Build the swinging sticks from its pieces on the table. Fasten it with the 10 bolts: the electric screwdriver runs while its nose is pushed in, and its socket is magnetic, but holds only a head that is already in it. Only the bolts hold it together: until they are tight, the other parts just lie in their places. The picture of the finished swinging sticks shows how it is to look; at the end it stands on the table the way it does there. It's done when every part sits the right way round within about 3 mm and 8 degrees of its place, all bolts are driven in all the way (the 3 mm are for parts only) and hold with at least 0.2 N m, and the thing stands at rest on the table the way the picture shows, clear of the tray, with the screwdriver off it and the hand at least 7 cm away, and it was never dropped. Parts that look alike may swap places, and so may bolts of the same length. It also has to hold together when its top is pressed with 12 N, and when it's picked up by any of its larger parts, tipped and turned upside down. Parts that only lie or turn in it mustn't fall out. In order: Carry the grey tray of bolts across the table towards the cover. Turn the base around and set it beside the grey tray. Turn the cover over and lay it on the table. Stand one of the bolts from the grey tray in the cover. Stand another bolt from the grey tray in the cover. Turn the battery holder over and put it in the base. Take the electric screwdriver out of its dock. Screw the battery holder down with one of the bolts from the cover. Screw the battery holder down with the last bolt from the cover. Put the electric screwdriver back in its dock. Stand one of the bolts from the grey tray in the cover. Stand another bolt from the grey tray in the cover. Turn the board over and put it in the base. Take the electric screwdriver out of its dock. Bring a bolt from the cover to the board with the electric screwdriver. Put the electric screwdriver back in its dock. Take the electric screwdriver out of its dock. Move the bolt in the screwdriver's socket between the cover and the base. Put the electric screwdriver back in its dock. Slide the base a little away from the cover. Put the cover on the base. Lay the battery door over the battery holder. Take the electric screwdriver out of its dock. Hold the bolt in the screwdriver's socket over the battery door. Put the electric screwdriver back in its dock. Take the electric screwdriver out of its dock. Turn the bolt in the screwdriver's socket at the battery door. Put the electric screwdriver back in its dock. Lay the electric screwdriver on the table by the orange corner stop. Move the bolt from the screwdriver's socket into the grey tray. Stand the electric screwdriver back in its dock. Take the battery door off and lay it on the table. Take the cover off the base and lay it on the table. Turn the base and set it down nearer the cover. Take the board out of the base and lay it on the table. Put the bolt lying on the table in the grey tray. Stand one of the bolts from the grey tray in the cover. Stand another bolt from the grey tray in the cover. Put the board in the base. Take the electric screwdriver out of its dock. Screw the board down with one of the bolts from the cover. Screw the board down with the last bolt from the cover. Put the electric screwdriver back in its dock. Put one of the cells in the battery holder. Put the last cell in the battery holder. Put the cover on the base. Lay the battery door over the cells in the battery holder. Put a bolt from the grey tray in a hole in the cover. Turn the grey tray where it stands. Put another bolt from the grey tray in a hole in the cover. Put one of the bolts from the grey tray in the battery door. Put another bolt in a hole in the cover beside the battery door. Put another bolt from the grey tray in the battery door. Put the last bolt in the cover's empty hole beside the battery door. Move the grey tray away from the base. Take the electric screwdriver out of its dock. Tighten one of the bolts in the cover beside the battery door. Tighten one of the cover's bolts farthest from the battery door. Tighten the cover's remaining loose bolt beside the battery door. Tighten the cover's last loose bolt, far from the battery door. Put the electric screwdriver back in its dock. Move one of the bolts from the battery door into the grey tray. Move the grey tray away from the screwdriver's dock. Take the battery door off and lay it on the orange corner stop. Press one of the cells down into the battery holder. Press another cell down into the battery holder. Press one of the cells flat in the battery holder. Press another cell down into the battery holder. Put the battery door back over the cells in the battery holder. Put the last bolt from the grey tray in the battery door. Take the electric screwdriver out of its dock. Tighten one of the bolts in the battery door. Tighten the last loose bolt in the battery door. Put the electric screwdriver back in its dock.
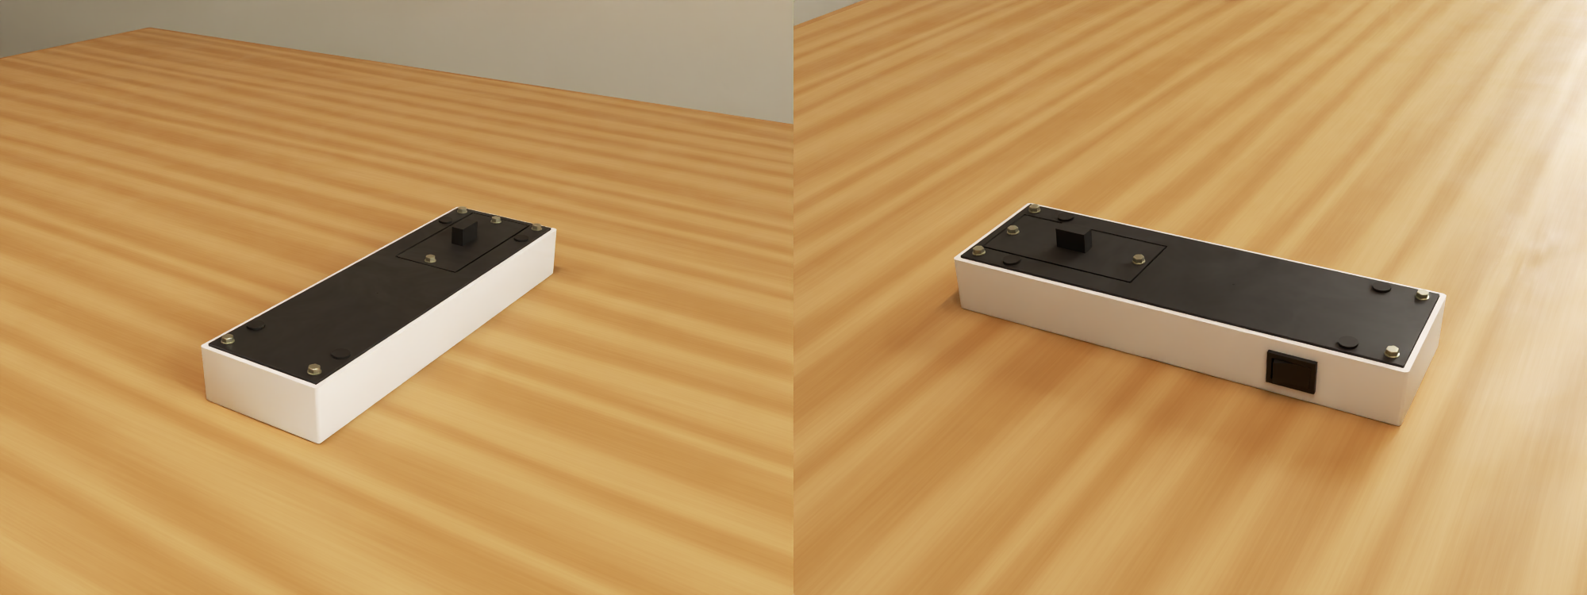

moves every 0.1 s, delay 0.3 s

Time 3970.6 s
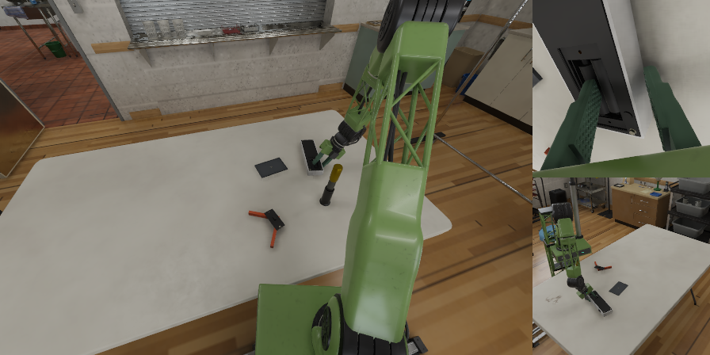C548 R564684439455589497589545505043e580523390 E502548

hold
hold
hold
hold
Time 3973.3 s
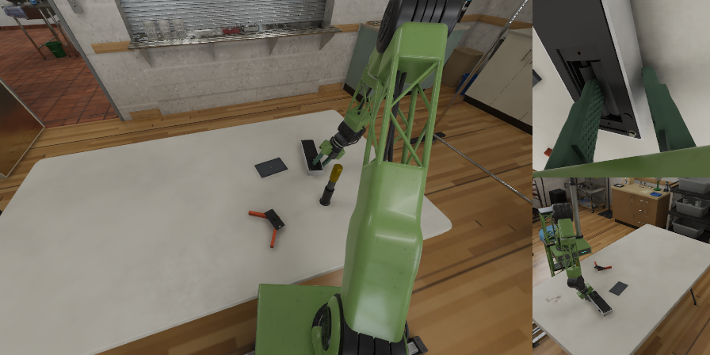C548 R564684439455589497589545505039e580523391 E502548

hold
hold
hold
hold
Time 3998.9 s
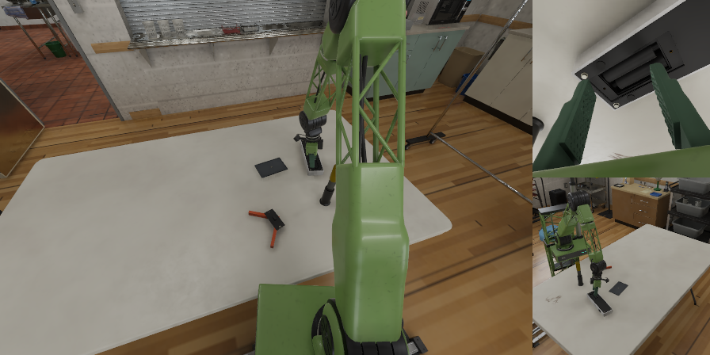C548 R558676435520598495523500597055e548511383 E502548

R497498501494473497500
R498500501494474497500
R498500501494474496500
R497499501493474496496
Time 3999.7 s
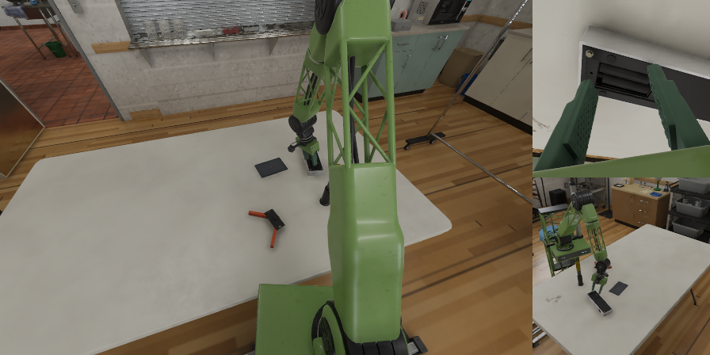C548 R556675436532595500444519581048e540511383 E502548

R497500500491475496500
R498500501491475496500
R498500501490475496500
R497499501490476496500
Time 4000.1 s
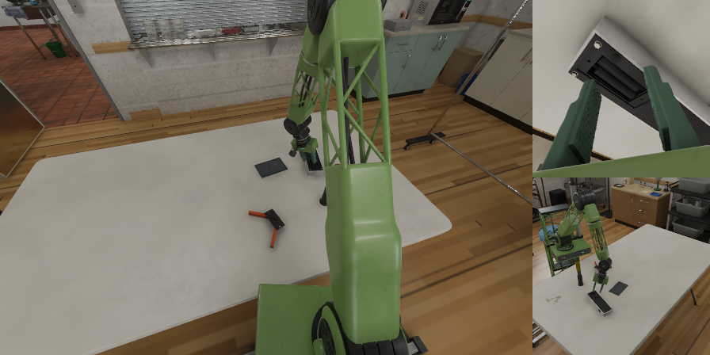C548 R555674436537593502419532549043e537512383 E502548

R496500502491478496500
R498501501493484496500
R501505501496490498500
R503509501498495499500
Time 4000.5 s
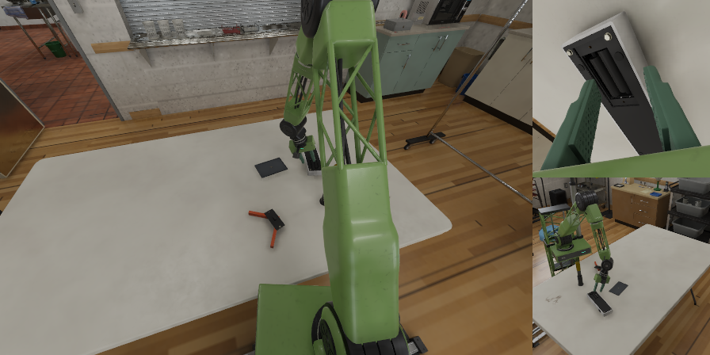C548 R554674436542591504409541510043e533513384 E502548

R504511500499498499500
R504513500
R505512500
R504509500
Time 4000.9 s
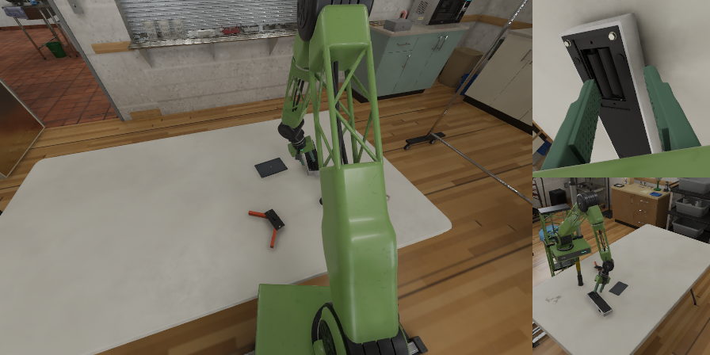C548 R554677437544590504411544495043e532515386 E502548

R502505500
hold
R500501500
hold
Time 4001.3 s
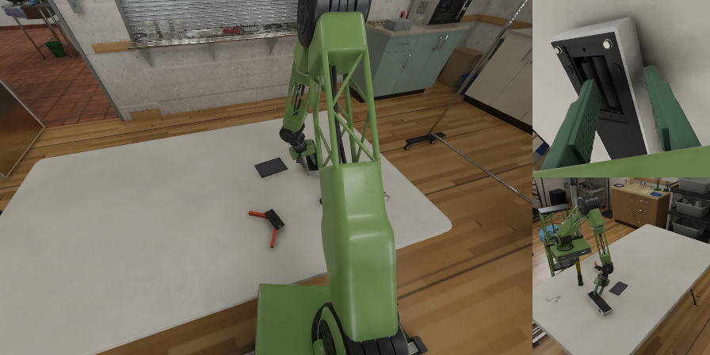C548 R556682437545589504411545495043e532518389 E502548

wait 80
R500501501
R500501501500499499500
R501501501500499498500
R501501501
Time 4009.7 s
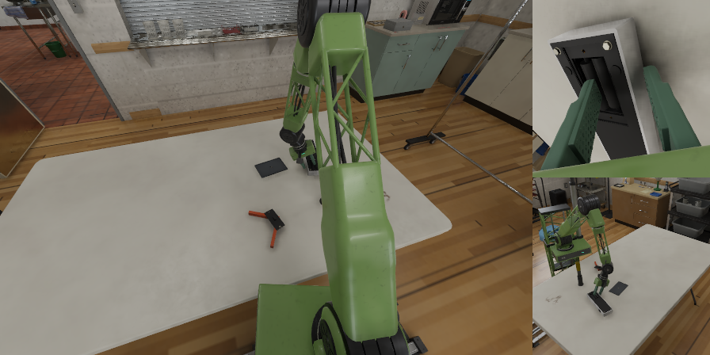C548 R556682437545589505411545495043e532519389 E502548

R501502501500500499500
hold
R500500500500500499500
hold
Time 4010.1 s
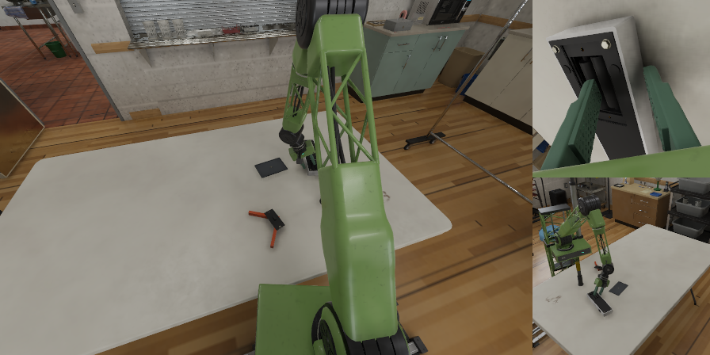C548 R556682437546589505412546494043e532520390 E502548

hold
hold
hold
hold
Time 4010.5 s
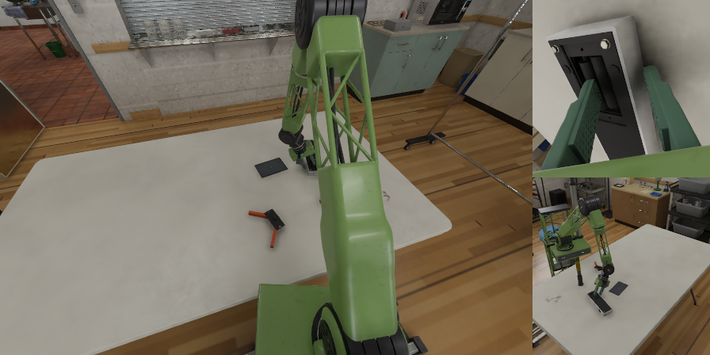C548 R556683437547588505412547494043e531520390 E502548

hold
R500500500500500500503
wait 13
R500500500500500500495
hold
hold
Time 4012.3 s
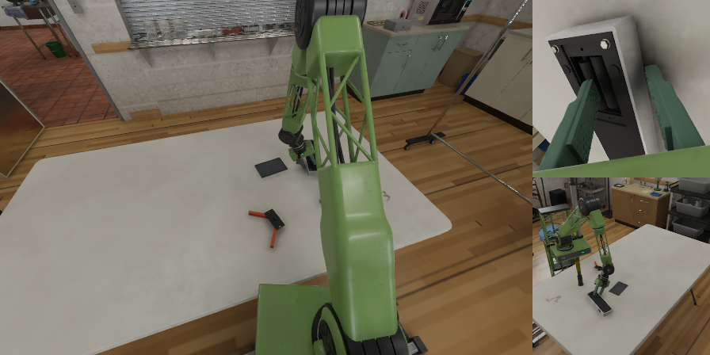C548 R556683437547588505412547494046e531520390 E502548

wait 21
R500501501
R500502501
hold
R500501500
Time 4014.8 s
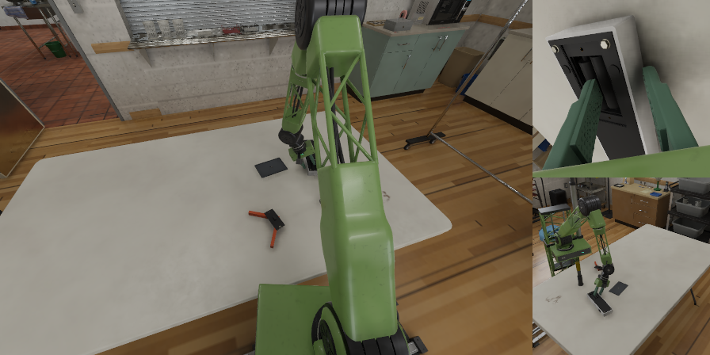C548 R556683437547588505412547494041e531520390 E502548

hold
R500501500
R500501500
hold
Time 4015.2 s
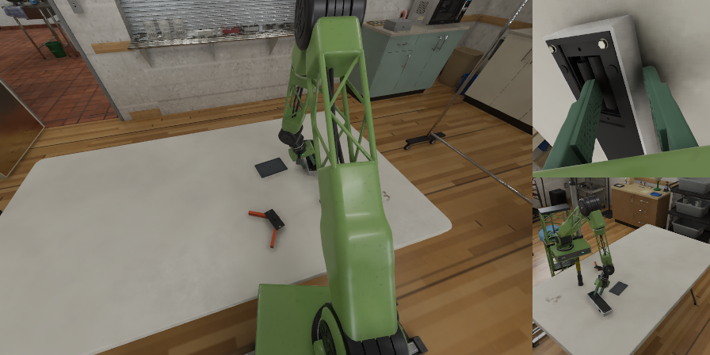C548 R556683438547588505412547494041e531521391 E502548

hold
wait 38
R499500500
hold
R499501500
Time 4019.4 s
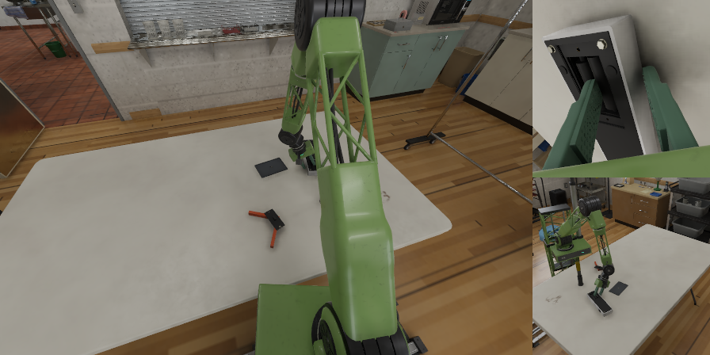C548 R556684438547588505412547494041e531521391 E502548

hold
R499501499
hold
hold
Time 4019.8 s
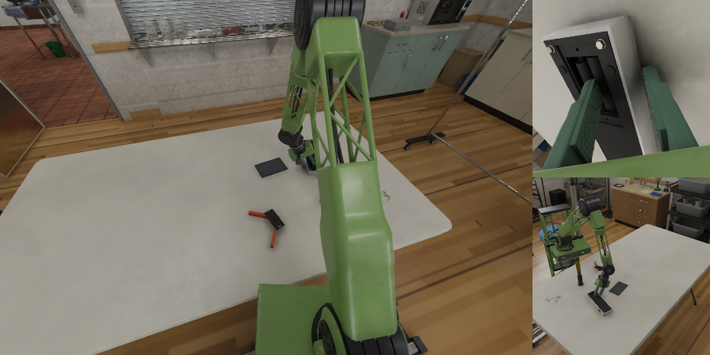C548 R556684438547588505412547494041e531521391 E502548

R499501499
hold
hold
hold
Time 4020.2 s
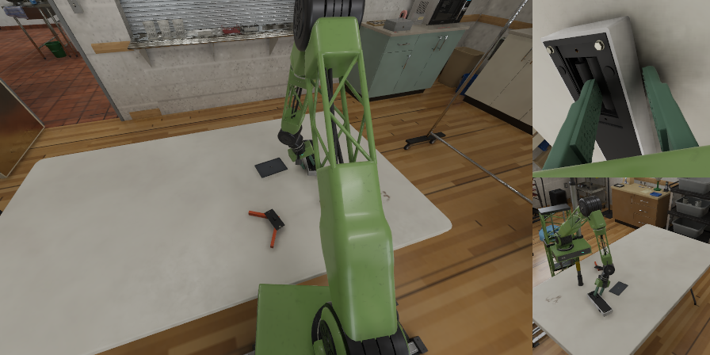C548 R556684437547588505412548494041e531521391 E502548

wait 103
R500500499
hold
R500499500
hold
